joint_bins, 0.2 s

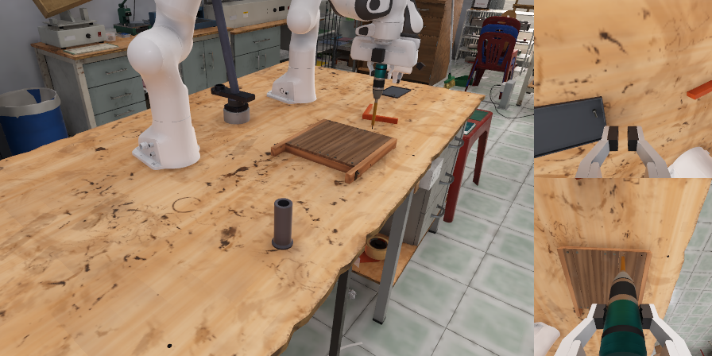R joints 26 25 25 102 -13 56 -34, 494 121 231, 0 0 -100, 100 0 0, 35. L joints -21 11 -16 148 34 33 106, 393 597 82, 5 -27 -96, -13 -96 26, 10. Camera 935 -1072 560, -51 70 -50, 80 59 0

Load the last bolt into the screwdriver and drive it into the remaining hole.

128 128 128 128 128 128 128 1 131 140 120 125 116 113 151 31
